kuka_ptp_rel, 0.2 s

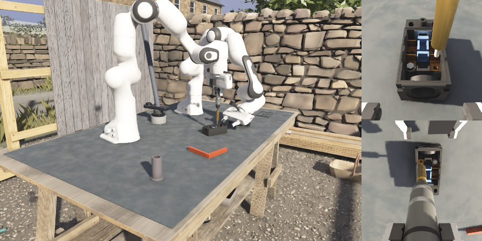R joints 16 3 33 131 -3 46 -11, 406 31 234, 1 0 -100, 88 -47 1, 31. L joints 19 34 -4 126 72 71 21, 456 86 55, -41 -80 -43, -89 46 1, 76. Camera 1057 -1378 490, -52 81 -27, 84 54 2

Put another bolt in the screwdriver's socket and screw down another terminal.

R: GRIP(0.0)
L: PTP_REL {A1 0.02, A2 0.07, A3 0.01, A4 -0.01, A5 0.06, A6 -0.03, A7 -0.05}
